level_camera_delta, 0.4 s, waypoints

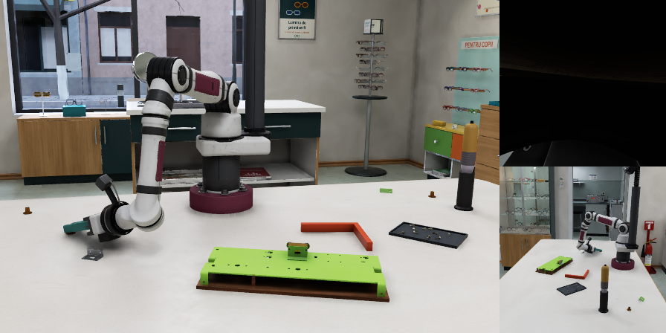R -392 370 1094, -80 30 53, -55 0 -83, 9. Camera 385, 0 20 98, 100 -1 0

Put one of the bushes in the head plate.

R500494500500500500491
